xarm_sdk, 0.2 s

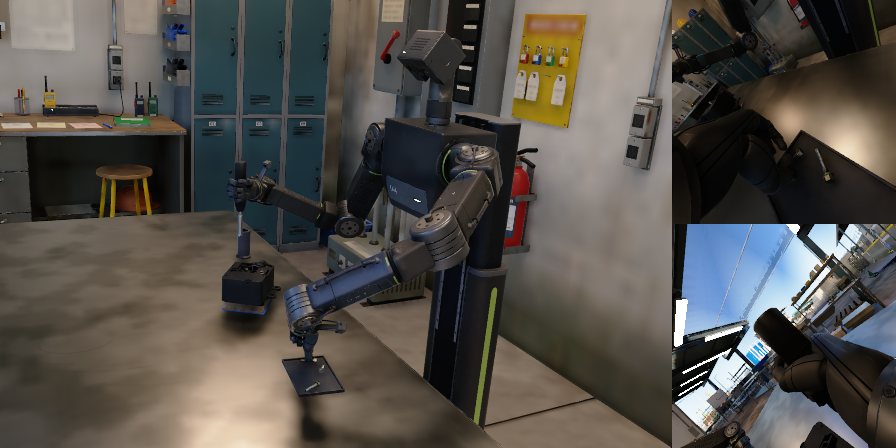R 475 -249 283, 7 99 9, 98 -8 15, 0, tips 30 51 88, 16 29 62, 5 30 63, -7 24 59, -17 23 59. L 472 209 17, -4 -8 -100, 46 88 -9, 1, tips 15 -29 90, 15 -49 92, 5 -37 62, -8 -34 55, -18 -33 50. Base. Camera 1021 1375 699, -43 -86 -28, -90 43 6
right.set_servo_cartesian([474.6, -249.1, 283.3, 58.5, -79.8, -153.1])
right.set_gripper_position(0)
right.move_thumb(29.7, 51.4, 87.8)
right.move_index(16.4, 28.6, 62.0)
right.move_middle(4.6, 29.6, 63.2)
right.move_ring(-7.2, 23.5, 59.1)
right.move_little(-16.9, 23.3, 58.7)
left.set_servo_cartesian([472.4, 209.1, 17.4, -174.7, 0.1, 152.5])
left.set_gripper_position(11)
left.move_thumb(14.7, -29.4, 90.3)
left.move_index(15.4, -49.3, 92.0)
left.move_middle(4.9, -36.8, 62.4)
left.move_ring(-8.4, -33.6, 55.4)
left.move_little(-18.0, -32.5, 50.1)
base.move(0.0, 0.0, 0.0)

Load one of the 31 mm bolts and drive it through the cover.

right.set_servo_cartesian([474.6, -248.9, 283.7, 60.1, -80.0, -154.6])
right.move_thumb(28.2, 61.6, 81.4)
right.move_index(17.3, 38.1, 42.6)
right.move_middle(4.8, 35.3, 41.5)
right.move_ring(-8.5, 34.3, 40.9)
right.move_little(-18.9, 34.0, 37.2)
left.set_servo_cartesian([473.9, 209.6, 13.7, -174.9, 0.5, 151.8])
left.set_gripper_position(7)
left.move_thumb(14.8, -29.8, 89.8)
left.move_index(15.3, -49.3, 92.1)
left.move_middle(4.9, -36.8, 62.5)
left.move_ring(-8.5, -33.7, 55.1)
left.move_little(-17.6, -32.7, 49.9)
base.move(0.0, 0.1, 0.0)
